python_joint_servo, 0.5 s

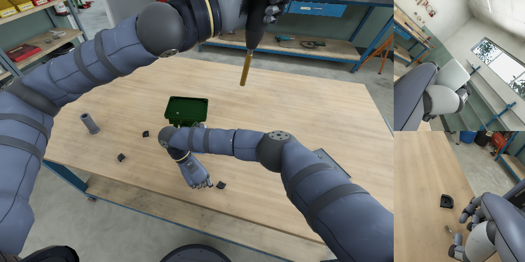R joints 68 -10 -103 62 86 -110 -140, 412 19 20, 16 -18 -97, -74 -67 0, 9, tips 17 30 106, 18 64 108, 6 44 74, -10 40 66, -21 39 60. L joints 83 31 -63 116 42 -21 133, 454 -111 582, -26 -96 9, -95 24 -19, 0, tips 36 -65 102, 19 -35 74, 5 -33 73, -9 -28 70, -20 -28 68. Torso joints 689. Base. Head 7 50. Camera 127 10 636, 64 8 -77, 12 -99 0
right.servo_j([1.181, -0.178, -1.797, 1.086, 1.497, -1.922, -2.437])
right.gripper.move(0.009)
right.move_thumb(0.017, 0.030, 0.106)
right.move_index(0.018, 0.064, 0.108)
right.move_middle(0.006, 0.044, 0.074)
right.move_ring(-0.010, 0.040, 0.066)
right.move_little(-0.021, 0.039, 0.060)
left.servo_j([1.454, 0.538, -1.097, 2.024, 0.738, -0.365, 2.318])
left.gripper.move(0.000)
left.move_thumb(0.036, -0.065, 0.102)
left.move_index(0.019, -0.035, 0.074)
left.move_middle(0.005, -0.033, 0.073)
left.move_ring(-0.009, -0.028, 0.070)
left.move_little(-0.020, -0.028, 0.068)
torso.move(0.689)
base.move(0.000, 0.000, 0.000)
head.move(0.123, 0.873)

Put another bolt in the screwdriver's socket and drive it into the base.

right.servo_j([1.132, -0.185, -1.769, 1.005, 1.429, -1.921, -2.485])
right.gripper.move(0.010)
right.move_thumb(0.017, 0.029, 0.106)
right.move_little(-0.020, 0.039, 0.059)
left.servo_j([1.463, 0.542, -1.103, 2.024, 0.745, -0.365, 2.314])
left.move_thumb(0.033, -0.074, 0.097)
left.move_index(0.021, -0.044, 0.051)
left.move_middle(0.005, -0.045, 0.055)
left.move_ring(-0.010, -0.042, 0.050)
left.move_little(-0.022, -0.039, 0.048)
